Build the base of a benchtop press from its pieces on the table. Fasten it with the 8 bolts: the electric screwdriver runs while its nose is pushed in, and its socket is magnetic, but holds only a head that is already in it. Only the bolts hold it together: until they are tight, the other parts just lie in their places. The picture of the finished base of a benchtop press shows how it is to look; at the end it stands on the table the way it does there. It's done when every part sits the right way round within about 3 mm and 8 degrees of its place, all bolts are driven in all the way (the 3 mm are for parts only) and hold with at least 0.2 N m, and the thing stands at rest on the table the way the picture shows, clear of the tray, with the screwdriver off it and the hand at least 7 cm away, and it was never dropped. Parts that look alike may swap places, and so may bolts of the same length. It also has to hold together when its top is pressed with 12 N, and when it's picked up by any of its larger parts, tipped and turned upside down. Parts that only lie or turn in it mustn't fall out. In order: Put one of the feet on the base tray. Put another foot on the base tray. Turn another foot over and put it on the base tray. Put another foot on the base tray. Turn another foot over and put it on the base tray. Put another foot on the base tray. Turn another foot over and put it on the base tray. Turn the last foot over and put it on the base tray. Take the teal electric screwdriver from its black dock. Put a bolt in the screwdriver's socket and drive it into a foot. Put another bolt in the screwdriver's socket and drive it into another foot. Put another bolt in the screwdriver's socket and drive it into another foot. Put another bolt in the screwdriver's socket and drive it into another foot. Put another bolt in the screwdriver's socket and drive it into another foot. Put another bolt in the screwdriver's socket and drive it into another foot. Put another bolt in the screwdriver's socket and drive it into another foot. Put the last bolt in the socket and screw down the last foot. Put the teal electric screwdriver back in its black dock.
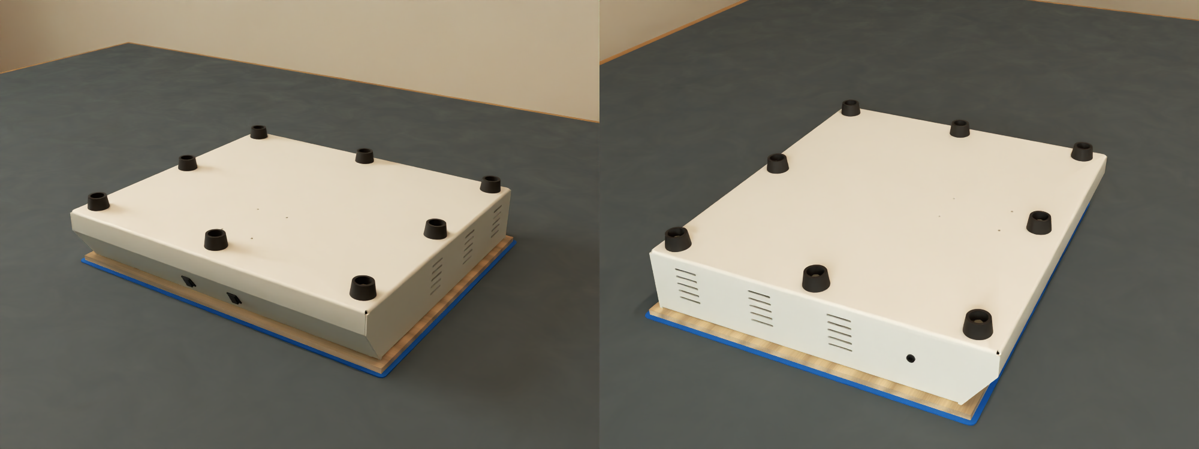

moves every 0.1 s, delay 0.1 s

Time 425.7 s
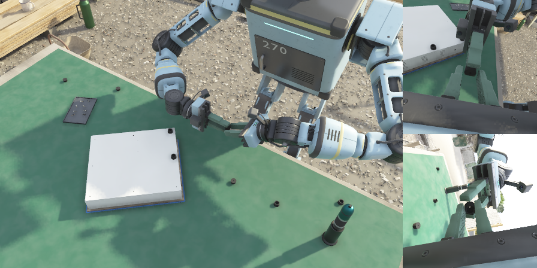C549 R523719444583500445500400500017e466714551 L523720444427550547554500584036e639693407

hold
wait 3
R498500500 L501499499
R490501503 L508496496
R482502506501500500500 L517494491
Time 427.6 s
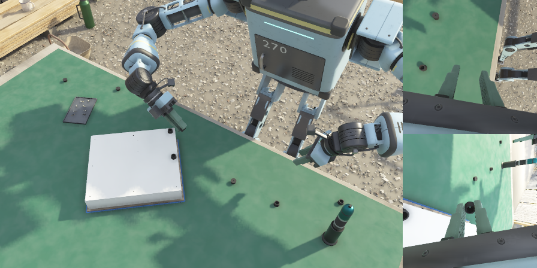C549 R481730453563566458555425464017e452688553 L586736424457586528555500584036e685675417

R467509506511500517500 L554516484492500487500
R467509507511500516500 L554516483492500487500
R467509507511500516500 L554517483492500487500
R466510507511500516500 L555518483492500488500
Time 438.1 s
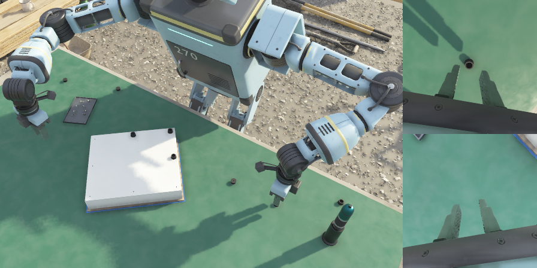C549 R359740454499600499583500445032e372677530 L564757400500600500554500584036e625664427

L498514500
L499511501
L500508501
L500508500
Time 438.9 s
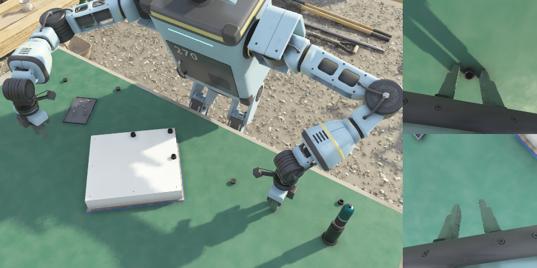C549 R359740454499600499583500445032e372677530 L564763400500600500554500584036e624667424

hold
hold
hold
hold
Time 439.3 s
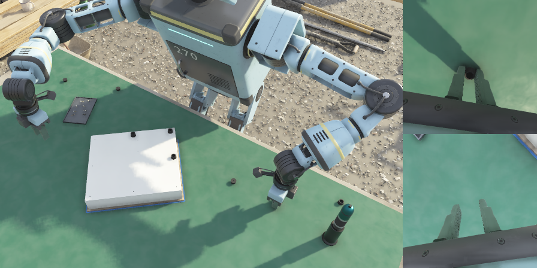C549 R359740454499600499583500445032e372677530 L564763400500600500554500584018e624667424

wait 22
R502499500499500499500 L499497500
R506498499498500496500 L498489499
R511497499496500493500 L491482499
R516495499493500490500 L480479502
R521494499491500487500 L467480504
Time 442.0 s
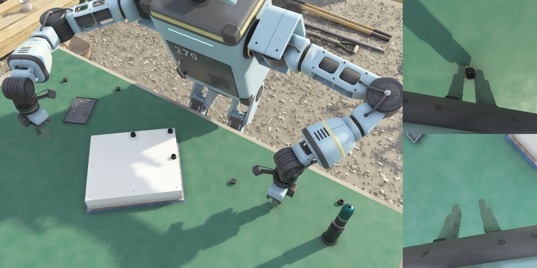C549 R363739453506600495583492445032e372678533 L561758400500600500554500584018e623667424

R524492499491500485500 L458482505
R525491499490500485500 L452486505
R525490498490500484500 L450489504
R525490499490500484500 L450491505e464519472
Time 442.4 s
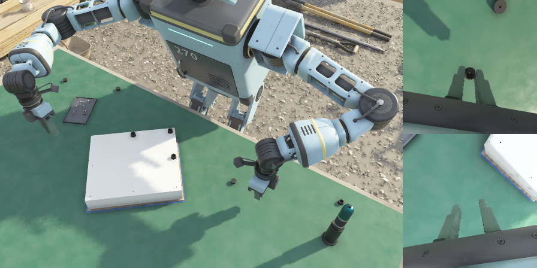C549 R373735453527594481579467448032e371680540 L543751402500600500554500584018e613675414

R525490499490500484500 L451492504
R525490500490500484500 L452491504
R525488499489500484500 L451490505
R525488499489500484504e502503514 L450490505
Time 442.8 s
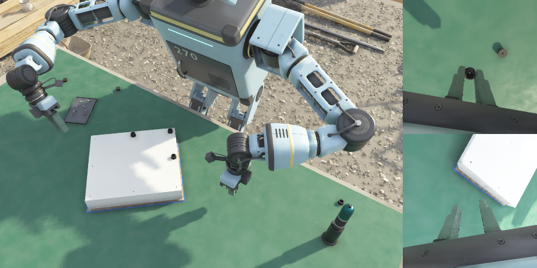C549 R383731453546584469570445454032e372682545 L524747403500600501554499584018e600680406

R525489498490500484500 L449491504
R524489498490500484497 L448492504
R524490499490500484500 L449493505
R522488500489500485500 L453492505
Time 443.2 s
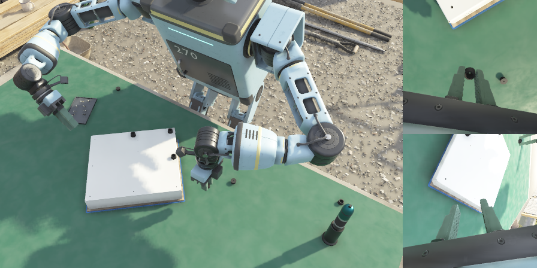C549 R394726452565562457552422465033e373685552 L500743406500600501554499584018e573686398

R522489500489500485500 L459493504
R523489500490500484500 L467495503
R523488500490500484500 L475496502
R523487500490499484500 L484497502
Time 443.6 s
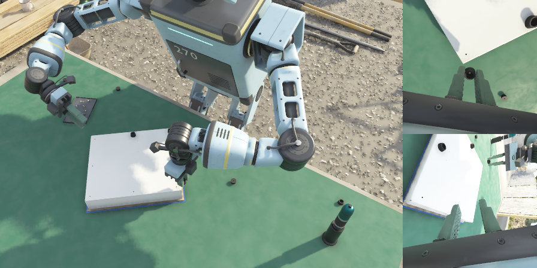C549 R404721452576539449532408478033e375690556 L483740407500600501554499584018e558687397

R523487501490499484500 L493498501
R521487501490500485500
R519488501491501487500e509521506
R515490501493500489500 Le500497498
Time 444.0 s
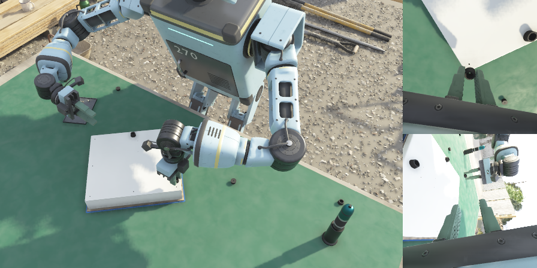C549 R413715452582513445511401493033e379697558 L480740408500600501554500584018e557688397

R511494501495500491500e510518502
R507495500496500495500
hold
hold
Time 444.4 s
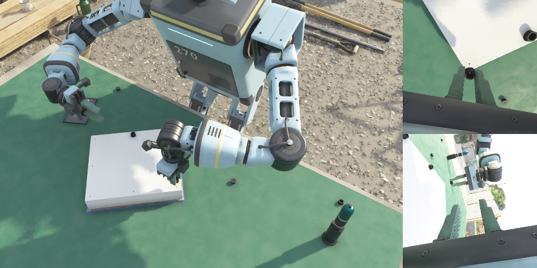C549 R417713452583501444501400499033e381702559 L480739407500600501554500584018e557686396

hold
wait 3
R500500500500500499500
L500503500
R500500500500500500500 L499511501
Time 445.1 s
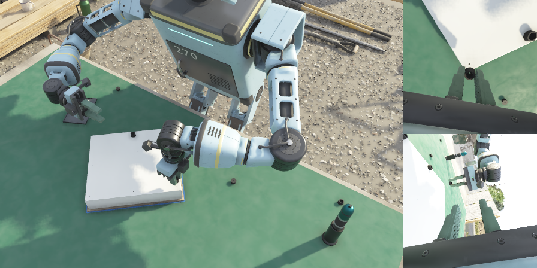C549 R417713452583500444500400500033e381703559 L480740407500600501554500584018e557687396

L499518501
L500517500
L500513500
L500510500
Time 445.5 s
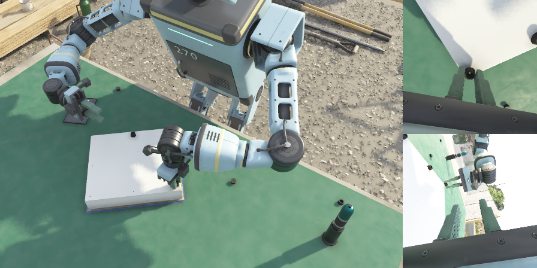C549 R417713452583500444500400500033e381702559 L480747408500600501554499584018e557690397

L500507500500500500515
L500503500500500500514
hold
hold
